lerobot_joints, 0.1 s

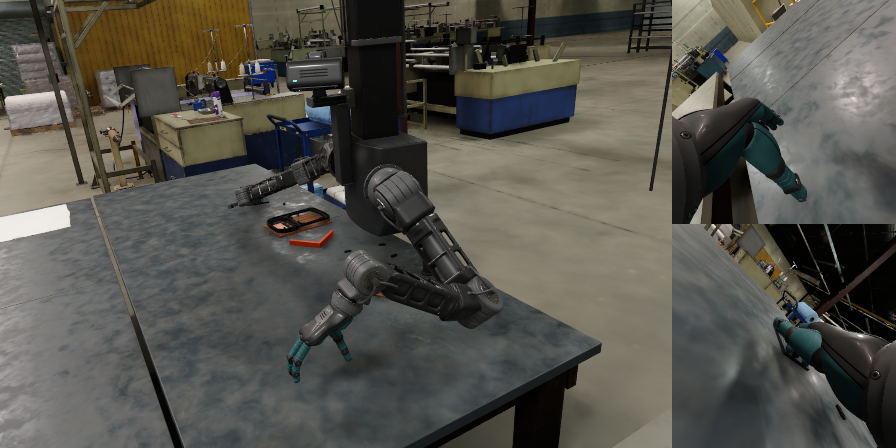R joints 10 69 -22 44 12 -69 93, 257 -950 -14, -31 -38 -87, -21 -87 46, 0, tips 64 96 80, 23 84 105, 5 89 112, -13 78 105. L joints -26 40 52 126 62 -87 -7, 353 522 125, 0 -1 -100, -100 0 0, 96, tips 15 12 123, 21 -106 124, 4 -106 125, -13 -107 122. Torso joints 247. Base. Camera 548 1377 772, -26 -89 -36, -95 31 -8
{"right_j1.pos": 10.3, "right_j2.pos": 69.5, "right_j3.pos": -22.1, "right_j4.pos": 44.5, "right_j5.pos": 12.5, "right_j6.pos": -68.7, "right_j7.pos": 93.0, "right_grip.pos": 0, "right_thumb_x.pos": 64.5, "right_thumb_y.pos": 95.7, "right_thumb_z.pos": 79.9, "right_index_x.pos": 23.1, "right_index_y.pos": 84.5, "right_index_z.pos": 105.5, "right_middle_x.pos": 5.1, "right_middle_y.pos": 88.6, "right_middle_z.pos": 111.9, "right_ring_x.pos": -13.5, "right_ring_y.pos": 78.4, "right_ring_z.pos": 105.3, "left_j1.pos": -26.4, "left_j2.pos": 40.0, "left_j3.pos": 52.3, "left_j4.pos": 125.7, "left_j5.pos": 62.3, "left_j6.pos": -86.6, "left_j7.pos": -6.7, "left_grip.pos": 100, "left_thumb_x.pos": 15.0, "left_thumb_y.pos": 12.0, "left_thumb_z.pos": 123.1, "left_index_x.pos": 21.1, "left_index_y.pos": -105.7, "left_index_z.pos": 124.2, "left_middle_x.pos": 4.0, "left_middle_y.pos": -106.2, "left_middle_z.pos": 125.3, "left_ring_x.pos": -12.6, "left_ring_y.pos": -106.9, "left_ring_z.pos": 121.5, "t1.pos": 246.9, "forward.pos": 0.0, "left.pos": 0.0, "turn_left.pos": 0.0}

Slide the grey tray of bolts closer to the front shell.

{"right_j1.pos": 6.6, "right_j2.pos": 69.8, "right_j3.pos": -21.4, "right_j4.pos": 50.9, "right_j5.pos": 14.3, "right_j6.pos": -72.9, "right_j7.pos": 96.0, "right_grip.pos": 0, "right_thumb_x.pos": 65.0, "right_thumb_y.pos": 95.7, "right_thumb_z.pos": 79.9, "right_index_x.pos": 23.2, "right_index_y.pos": 78.9, "right_index_z.pos": 105.0, "right_middle_x.pos": 4.1, "right_middle_y.pos": 70.2, "right_middle_z.pos": 106.9, "right_ring_x.pos": -13.5, "right_ring_y.pos": 78.5, "right_ring_z.pos": 105.2, "left_j1.pos": -26.4, "left_j2.pos": 40.0, "left_j3.pos": 52.3, "left_j4.pos": 125.7, "left_j5.pos": 62.3, "left_j6.pos": -86.6, "left_j7.pos": -6.7, "left_grip.pos": 100, "left_thumb_x.pos": 15.0, "left_thumb_y.pos": 12.0, "left_thumb_z.pos": 123.1, "left_index_x.pos": 21.1, "left_index_y.pos": -105.6, "left_index_z.pos": 124.2, "left_middle_x.pos": 4.0, "left_middle_y.pos": -106.2, "left_middle_z.pos": 125.3, "left_ring_x.pos": -12.6, "left_ring_y.pos": -106.9, "left_ring_z.pos": 121.5, "t1.pos": 246.5, "forward.pos": 0.0, "left.pos": 0.0, "turn_left.pos": 0.0}
